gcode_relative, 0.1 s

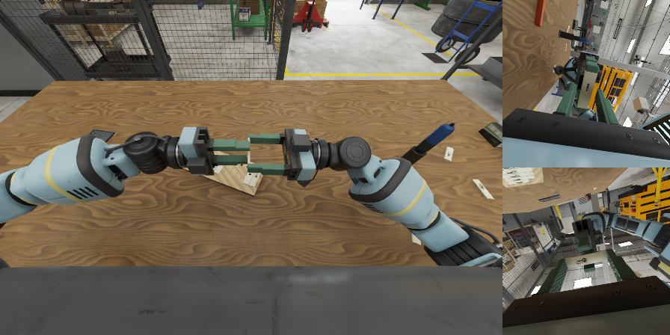R 440 -4 967, 0 100 4, -100 -1 1, 72. L 439 15 967, 1 -100 0, 0 0 100, 36. Base. Head 0 55. Camera 203 0 1248, 57 0 -82, 0 -100 0

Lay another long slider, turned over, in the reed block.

T1 G91 G1 X-0.2 Y-2.8 Z-0.1 A0.0 B0.0 C0.0 S67.7
T2 G91 G1 X0.2 Y3.1 Z-0.1
